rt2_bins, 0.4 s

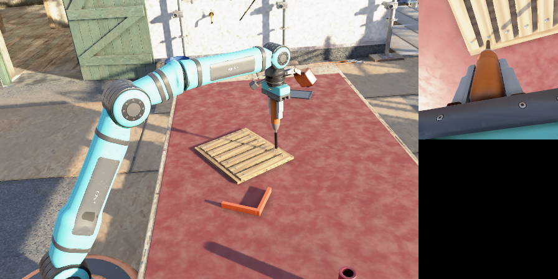R 807 438 181, 2 -1 -100, -49 87 -2, 34. Base. Camera 607 -869 832, -4 87 -49, 100 0 -8

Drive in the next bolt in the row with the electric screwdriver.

0 123 126 127 128 128 128 198 128 128 128
